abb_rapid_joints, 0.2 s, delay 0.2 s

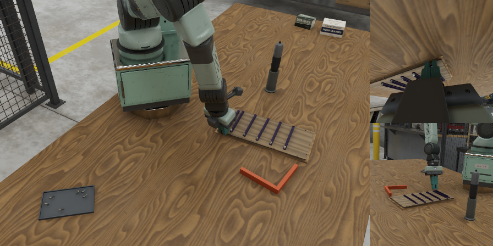R joints -6 58 25 130 46 0 31, 242 206 32, -21 31 -93, -83 -56 1, 6. Camera 1068 -148 809, -74 19 -65, 24 97 1
MoveAbsJ [-6.5,58.4,25.4,129.6,46.3,0.0,31.4], vmax, fine, tool0;
g_MoveTo 6.2;

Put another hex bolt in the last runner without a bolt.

MoveAbsJ [-6.2,59.0,25.6,129.4,46.1,-0.5,31.2], vmax, fine, tool0;
g_MoveTo 0.2;
